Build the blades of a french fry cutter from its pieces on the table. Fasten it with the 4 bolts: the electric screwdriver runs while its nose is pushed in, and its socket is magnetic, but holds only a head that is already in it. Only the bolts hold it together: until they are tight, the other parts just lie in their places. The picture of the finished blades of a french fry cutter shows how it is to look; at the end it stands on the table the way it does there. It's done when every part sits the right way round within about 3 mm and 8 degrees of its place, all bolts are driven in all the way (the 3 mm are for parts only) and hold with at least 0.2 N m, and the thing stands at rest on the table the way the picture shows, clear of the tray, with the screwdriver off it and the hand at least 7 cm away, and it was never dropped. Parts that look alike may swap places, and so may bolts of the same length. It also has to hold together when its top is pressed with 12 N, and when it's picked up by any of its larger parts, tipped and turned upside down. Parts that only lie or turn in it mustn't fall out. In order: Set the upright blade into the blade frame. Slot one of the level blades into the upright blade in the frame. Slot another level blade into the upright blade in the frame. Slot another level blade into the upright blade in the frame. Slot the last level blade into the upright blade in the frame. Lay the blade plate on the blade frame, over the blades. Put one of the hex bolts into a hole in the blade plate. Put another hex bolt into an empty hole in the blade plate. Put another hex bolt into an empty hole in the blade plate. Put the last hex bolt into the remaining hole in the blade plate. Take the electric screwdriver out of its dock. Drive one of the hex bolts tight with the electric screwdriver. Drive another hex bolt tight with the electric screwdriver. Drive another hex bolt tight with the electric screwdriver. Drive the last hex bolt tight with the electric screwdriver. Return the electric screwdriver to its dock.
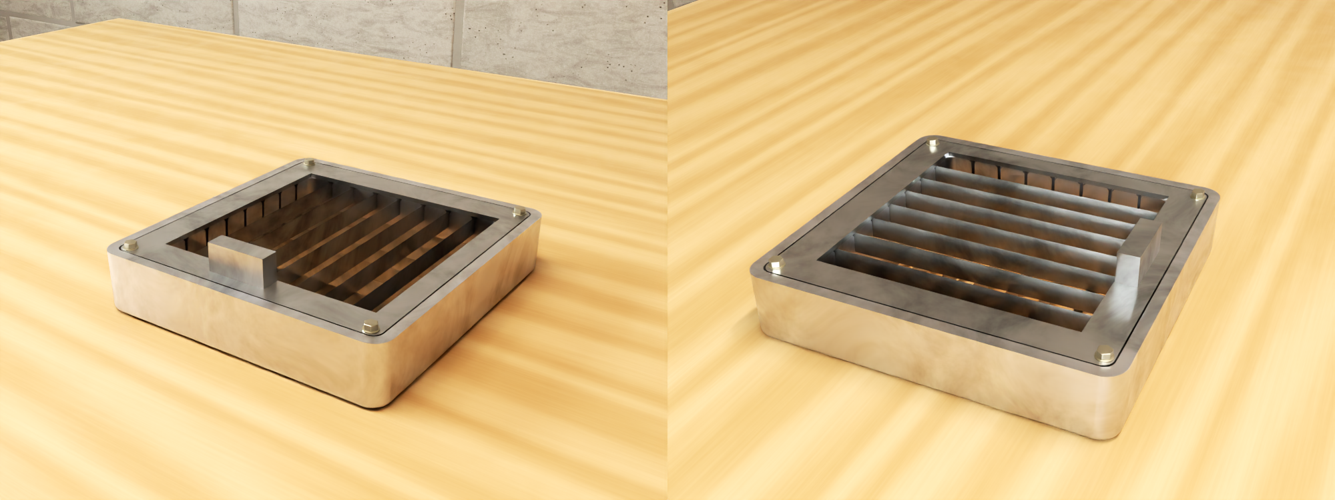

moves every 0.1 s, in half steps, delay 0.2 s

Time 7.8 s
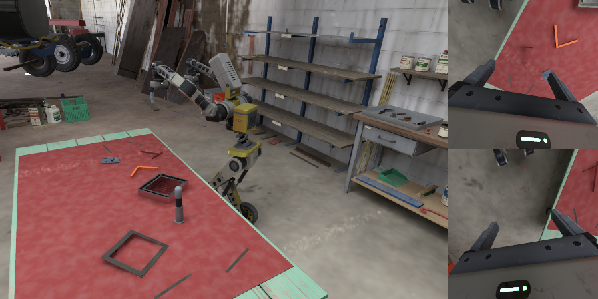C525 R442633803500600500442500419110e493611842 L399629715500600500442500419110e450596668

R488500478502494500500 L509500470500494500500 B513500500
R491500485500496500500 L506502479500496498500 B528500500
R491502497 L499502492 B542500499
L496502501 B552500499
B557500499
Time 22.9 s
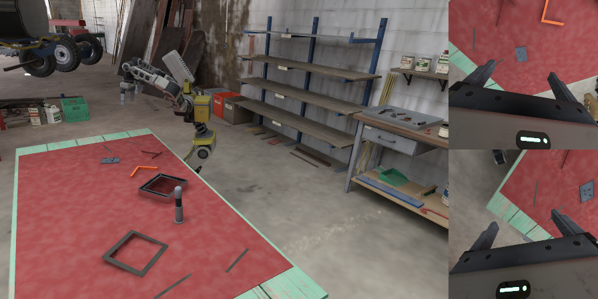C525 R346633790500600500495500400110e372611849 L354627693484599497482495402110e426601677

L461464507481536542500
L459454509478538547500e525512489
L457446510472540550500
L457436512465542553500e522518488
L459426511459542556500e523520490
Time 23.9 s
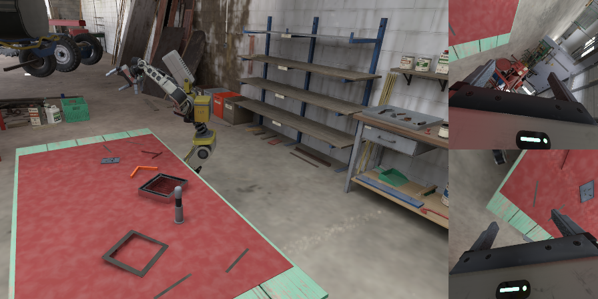C525 R346633790500600500495500400110e373611849 L333598698412547492462420454110e436609671

L480440514428520552500e504526487
L485454519425518548500e499530486
L489472526425516544500e495532485
L493486538424516542500e493532485
L499500551422516543500e491534485
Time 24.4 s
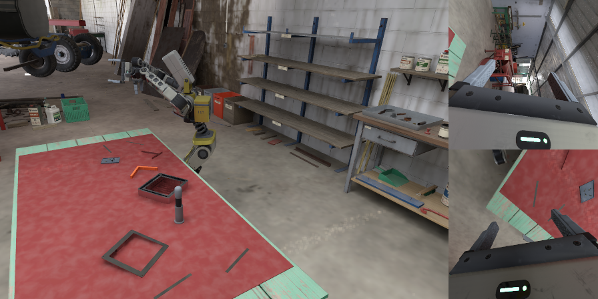C525 R346633790500600500495500400110e373611849 L327579703401490505511405529110e438616668

L506516564418518541500
L512534577416520540500
L520552586416524540500
L527570591414526540500
L534588596414530540500
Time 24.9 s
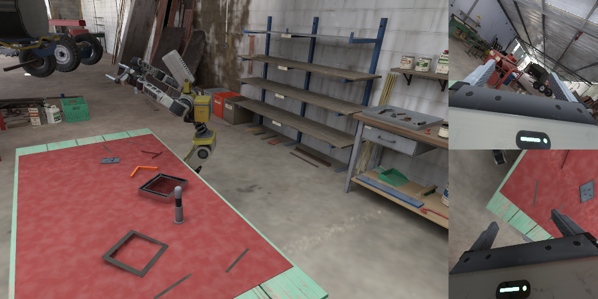C525 R346633790500600500495500400110e373611849 L329583720413469539549462578110e435625664

L541604592416532540500e484528493
L548620587417536537500
L555632577417538537500e485528495
L558644565419540537500
L562650550421544537500e483528497
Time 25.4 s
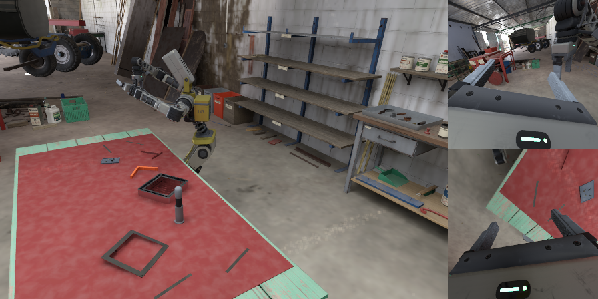C525 R346633790500600500495500400110e372610849 L340611745441490580570545556110e431633662

L563652533425546534500
L562650517428548531500e482526499
L562646503430550529500
L557638488434548526500
L552628474437548524500
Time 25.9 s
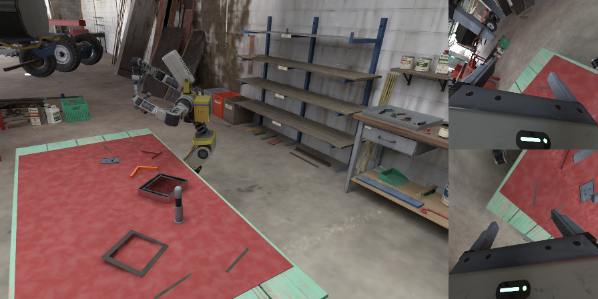C525 R346633790500600500495500400110e372611849 L357652755475539589554582480110e427640661

L547616465441548523500
L539604456445548520500
L534592451448544517500
L527580448450542515500e484516503
L521568447453538512500
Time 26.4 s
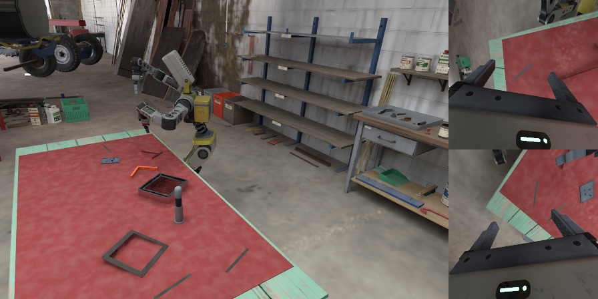C525 R346633790500600500495500400110e373611849 L369684746497579561513561422110e423646661

L515556448457536510500
L511546449461532509500e486514502
Re503506495 L508536452467528508500
L505528459471526507500e490506502
L504522465472522505500
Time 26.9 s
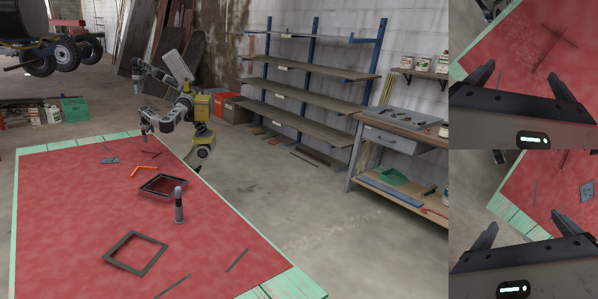C525 R346633790500600500495500400110e372610850 L374700732502597526478525406110e419650662

L501514469476518504500
L501514473482514503500
L498508478486512502500
L499504486488508502500
L501502492492504501500
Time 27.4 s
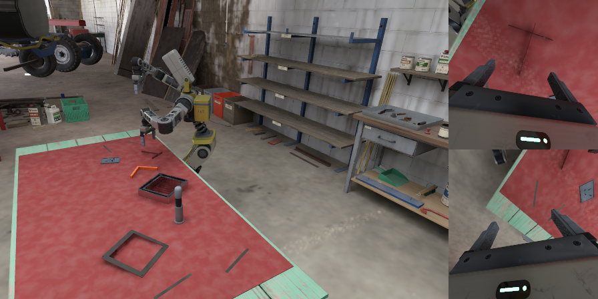C525 R346633790500600500495500400110e372610850 L374705723500600504460504408110e417652662

hold
hold
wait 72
L500506500500500498460
L504520501499502496460
L509534503497502494460
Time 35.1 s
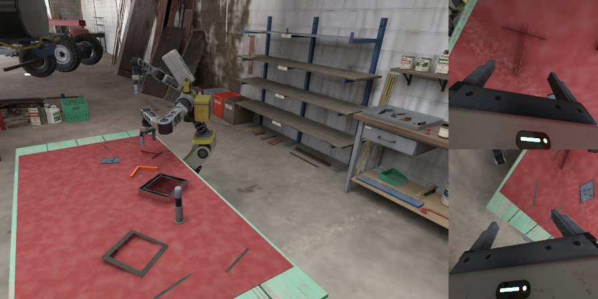C525 R346633790500600500495500400110e372610850 L375706721500600500458500409110e416653663

L511544502497502494460
L511548502497502492460
L511548502497502492484
L510542500497500494500
L506532499497500496500
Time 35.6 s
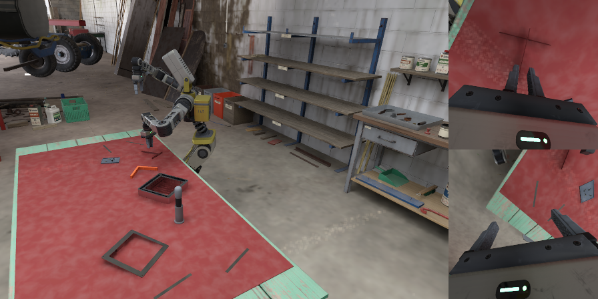C525 R346633790500600500495500400110e372610850 L377715722505600497456500410019e414658664

L502524500
L502522502
L502518500
L502508500
hold
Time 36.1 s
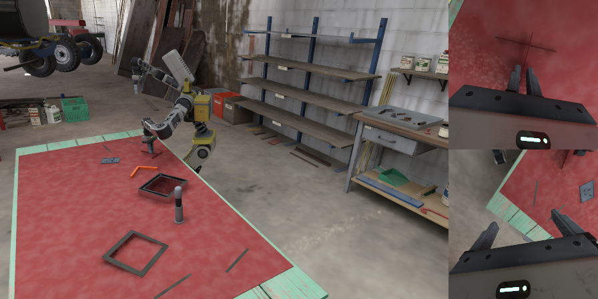C525 R346633790500600500495500400110e372610850 L378724722508600496456500410014e414662665

L500500500
L500500500500500500486
hold
hold
hold
